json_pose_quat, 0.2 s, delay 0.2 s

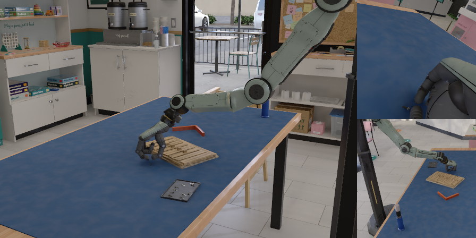R 686 -235 15, 4 24 -97, 100 -8 2, 0, tips 22 43 129, 24 69 130, 8 53 89, -13 49 80. Base. Camera 757 1294 637, -12 -95 -28, -99 12 -1
{"arm": {"position": [0.686, -0.235, 0.015], "rotation": [0.076, -0.730, -0.672, -0.094], "gripper": 0.000, "thumb": [0.022, 0.043, 0.129], "index": [0.024, 0.069, 0.130], "middle": [0.008, 0.053, 0.089], "ring": [-0.013, 0.049, 0.080]}, "base": [0.000, 0.000, 0.000]}

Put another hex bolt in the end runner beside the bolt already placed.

{"arm": {"position": [0.687, -0.225, 0.001], "rotation": [0.062, -0.725, -0.678, -0.106], "ring": [-0.013, 0.049, 0.079]}}
